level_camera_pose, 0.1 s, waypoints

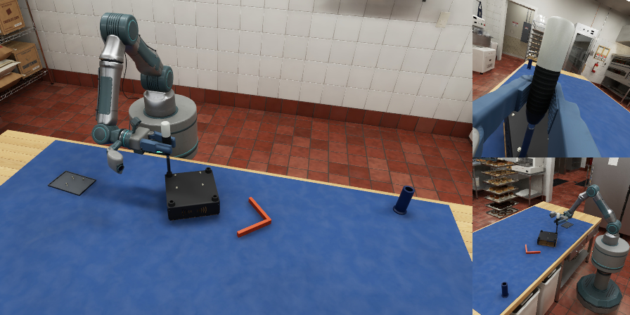R -208 675 963, 95 1 -30, -30 0 -95, 26. Base. Camera 884, 2 59 81, 100 -3 0
R448669491595501470470500405026 B500500500

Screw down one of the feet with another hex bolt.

R448669490595502470470499404000
